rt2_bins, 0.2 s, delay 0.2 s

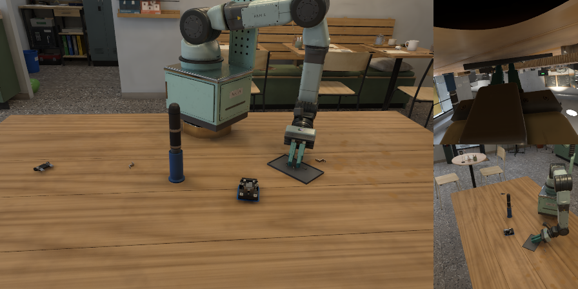R 46 402 23, 82 29 -50, -34 94 0, 14. Camera 868 742 508, -70 -55 -45, -63 77 3

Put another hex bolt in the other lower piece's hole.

0 128 128 128 128 128 128 217
